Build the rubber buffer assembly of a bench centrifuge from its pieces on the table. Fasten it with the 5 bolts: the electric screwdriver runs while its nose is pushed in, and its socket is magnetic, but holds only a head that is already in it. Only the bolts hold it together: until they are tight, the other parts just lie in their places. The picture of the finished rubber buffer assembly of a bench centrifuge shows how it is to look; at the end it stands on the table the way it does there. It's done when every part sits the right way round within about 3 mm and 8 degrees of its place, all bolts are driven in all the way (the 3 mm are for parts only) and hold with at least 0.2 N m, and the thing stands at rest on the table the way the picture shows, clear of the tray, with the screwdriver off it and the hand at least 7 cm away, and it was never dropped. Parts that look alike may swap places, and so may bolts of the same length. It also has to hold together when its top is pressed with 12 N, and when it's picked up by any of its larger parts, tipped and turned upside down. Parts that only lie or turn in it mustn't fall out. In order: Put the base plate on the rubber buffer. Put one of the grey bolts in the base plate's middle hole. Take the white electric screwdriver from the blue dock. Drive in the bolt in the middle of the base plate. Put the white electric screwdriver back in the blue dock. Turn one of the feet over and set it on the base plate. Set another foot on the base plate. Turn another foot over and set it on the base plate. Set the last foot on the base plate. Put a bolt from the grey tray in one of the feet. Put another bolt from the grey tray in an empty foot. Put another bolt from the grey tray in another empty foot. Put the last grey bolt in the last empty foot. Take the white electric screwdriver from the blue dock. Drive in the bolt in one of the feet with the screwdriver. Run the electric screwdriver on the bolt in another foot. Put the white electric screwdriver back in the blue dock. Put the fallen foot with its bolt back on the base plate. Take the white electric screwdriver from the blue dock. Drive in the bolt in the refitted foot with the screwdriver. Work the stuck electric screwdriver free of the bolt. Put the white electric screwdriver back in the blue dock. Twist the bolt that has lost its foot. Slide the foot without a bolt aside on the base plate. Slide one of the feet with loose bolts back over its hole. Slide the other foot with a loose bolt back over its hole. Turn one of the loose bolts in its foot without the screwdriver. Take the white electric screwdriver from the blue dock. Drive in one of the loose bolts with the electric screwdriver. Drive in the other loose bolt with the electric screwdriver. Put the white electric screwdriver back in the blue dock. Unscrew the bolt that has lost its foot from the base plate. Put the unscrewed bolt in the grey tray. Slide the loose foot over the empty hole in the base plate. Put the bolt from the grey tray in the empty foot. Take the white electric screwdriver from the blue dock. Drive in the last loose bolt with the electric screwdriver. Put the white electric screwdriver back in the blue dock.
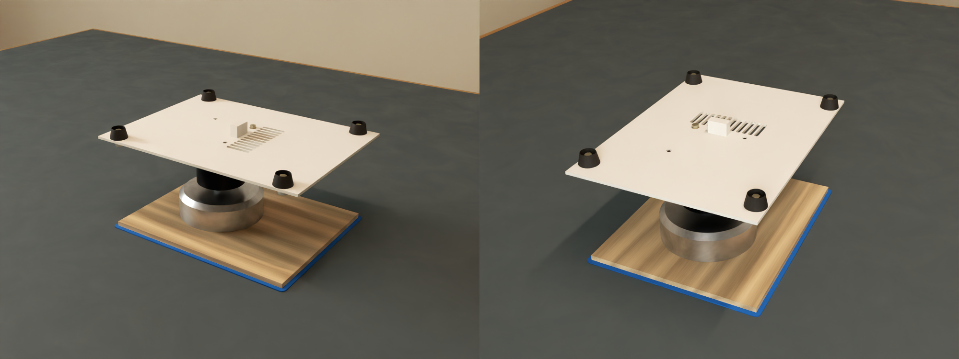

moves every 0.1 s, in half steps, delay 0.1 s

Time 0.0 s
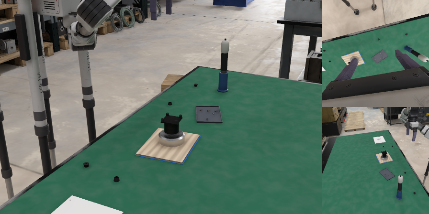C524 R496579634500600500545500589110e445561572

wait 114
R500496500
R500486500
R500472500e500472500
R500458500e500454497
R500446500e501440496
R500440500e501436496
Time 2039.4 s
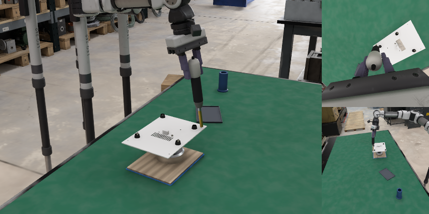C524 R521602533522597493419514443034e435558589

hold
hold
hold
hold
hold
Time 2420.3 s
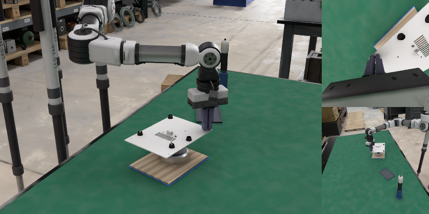C524 R531644530501600500405501470004e441581539

R502502501
hold
R502502501498498499500
hold
hold
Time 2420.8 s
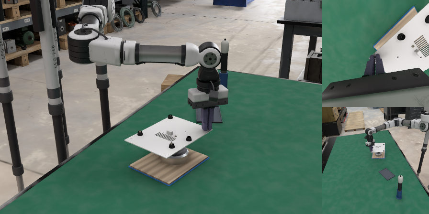C524 R531644530501600500405501469004e441581539

R502500501500498500500
hold
R500500500
hold
R500502500
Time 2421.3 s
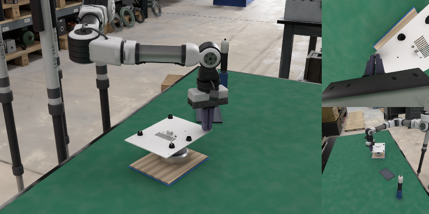C524 R531644530501600500405501468004e441581539

R500502500500498500500
hold
hold
R498502499500498500500
hold
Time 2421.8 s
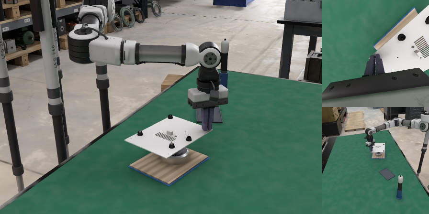C524 R531644530501600500406501467004e441581539

hold
R498502499500498500500
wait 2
R500502500
R500502500500498500500
hold
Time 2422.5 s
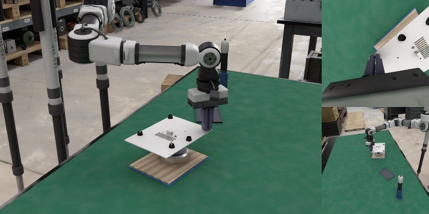C524 R531644530501600500406501466004e441581539

R498502499
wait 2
R499502502500498500500
hold
R498502499
hold
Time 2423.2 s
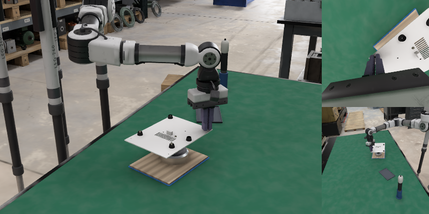C524 R531644530502600500406502465004e441581539

hold
R500502500499498502500
hold
hold
hold
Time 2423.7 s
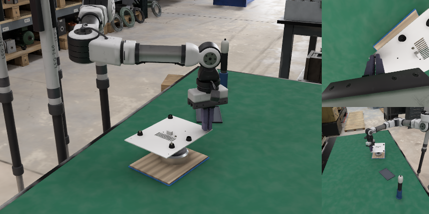C524 R531644530501600500407501464004e441581539

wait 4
R498502499
hold
R497502500500498500500
R499502502
hold
R500502500500498500500
hold
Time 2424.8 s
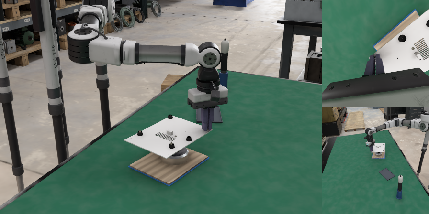C524 R531644530501600500407501463004e441581539

hold
R500500500
hold
R499500502500498500500
hold
hold
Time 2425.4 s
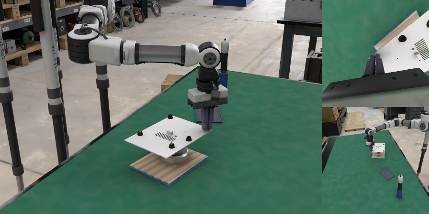C524 R531644530502600500407502462004e441581539

R497502500
R498502499500498500500
hold
hold
R498500499
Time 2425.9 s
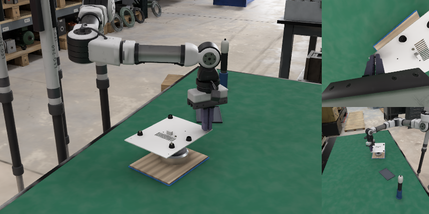C524 R531644530502600500408502461004e441581539

R498500499499498502500
hold
R498500499500498500500
hold
R498500499500498500500
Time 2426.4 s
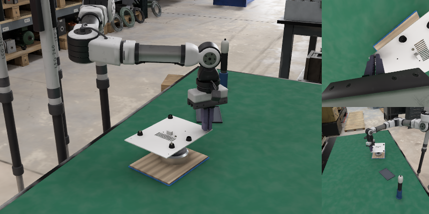C524 R531644530502600500408502460004e440581539

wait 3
R500500500500498500500
hold
hold
R500500500500498500500
hold
hold
R500500500500498500500
hold
hold
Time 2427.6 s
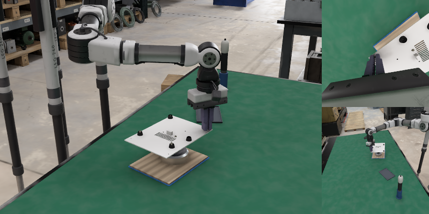C524 R531644530502600500409502459004e441581539

R498500499500498500500
R500500500
hold
hold
R500500500500498500500
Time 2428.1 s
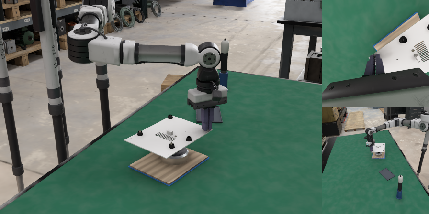C524 R531644530502600500409502458004e441581539

hold
hold
R501500498500498500500
hold
R501500498500498500500
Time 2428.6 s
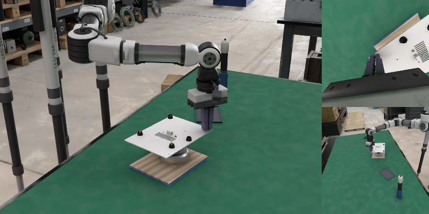C524 R531644530502600500410502457004e441581539

hold
R500502500500498500500
hold
hold
R500502500500498500500
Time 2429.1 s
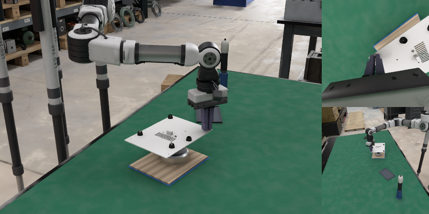C524 R531644530502600500410501457004e441581539

hold
hold
R498500499500498500500
hold
hold
R501500498
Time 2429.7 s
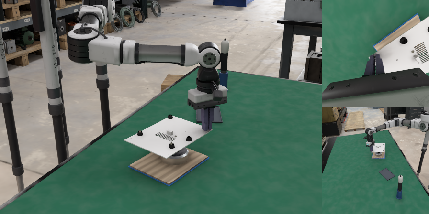C524 R531644530502600500410502455004e441581539

R501500498500498500500
hold
R500498497
hold
R500498500500498500500
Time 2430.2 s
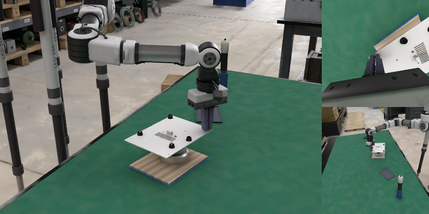C524 R531644530502600500411502455004e441581539

hold
R500500500
R498500499500498500500
hold
R500500500
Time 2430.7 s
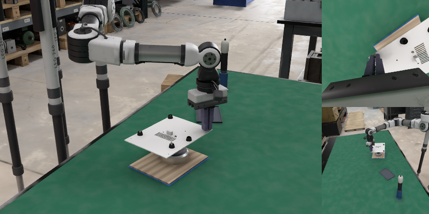C524 R531644530502600500411502454004e441581539

hold
R500498500500498500500
hold
hold
R498500499
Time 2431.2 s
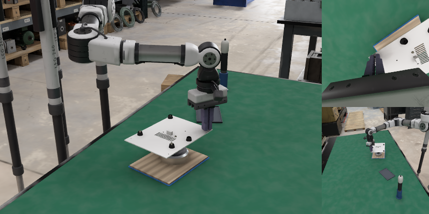C524 R531644530502600500412502453004e441580539

R498500499500498500500
hold
hold
R498502499
R498502499499498502500
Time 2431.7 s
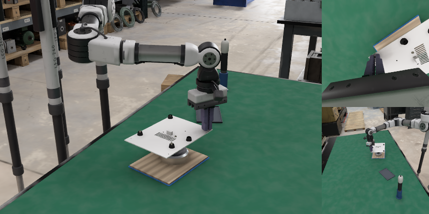C524 R531644530502600500412502453004e441581539

R500502500
hold
R500502500500498500500
hold
hold
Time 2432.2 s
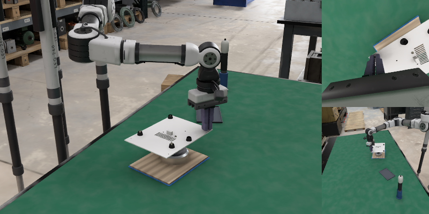C524 R531644530501600500412501452004e441580539

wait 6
R501502498500498500500
hold
hold
hold
hold
R500502500500498500500
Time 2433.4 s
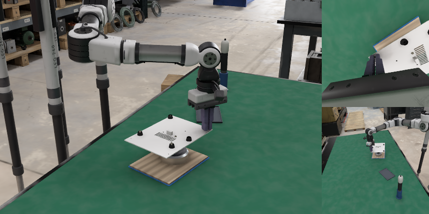C524 R531644530501600500413501451004e441580539

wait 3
R502502501500498500500
hold
R500502500
hold
R500502500500498500500
hold
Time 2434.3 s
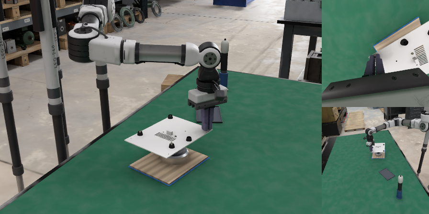C524 R531644530501600500414501450004e441580539

hold
R500502500500498500500
hold
hold
R500502500500498500500
hold
R500500500
R500500500500498500500
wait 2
